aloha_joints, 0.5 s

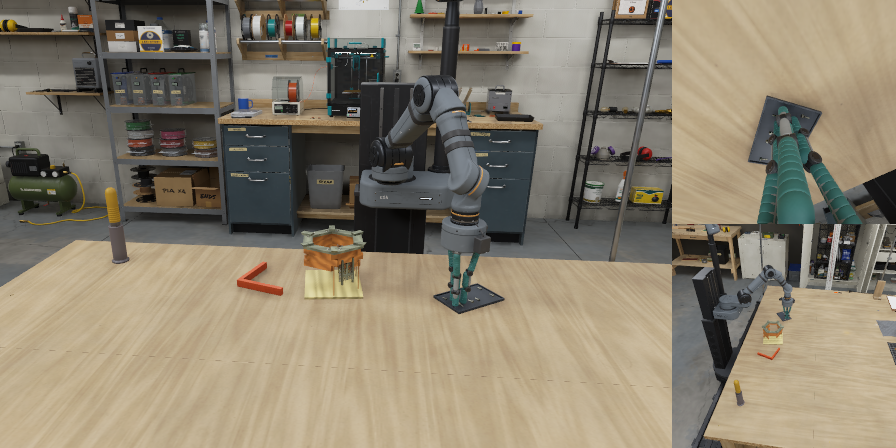R joints 4 -30 42 103 -10 40 11, 556 161 18, 0 0 -100, 10 -100 0, 14. Torso joints 679. Base. Camera 1678 -31 595, -94 -9 -33, -10 100 0
[0.062, -0.525, 0.736, 1.803, -0.177, 0.701, 0.185, 0.11, 0.679, 0.000, 0.000, 0.000]

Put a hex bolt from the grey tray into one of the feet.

[0.062, -0.526, 0.744, 1.804, -0.175, 0.690, 0.188, 0.11, 0.679, 0.000, 0.000, 0.000]
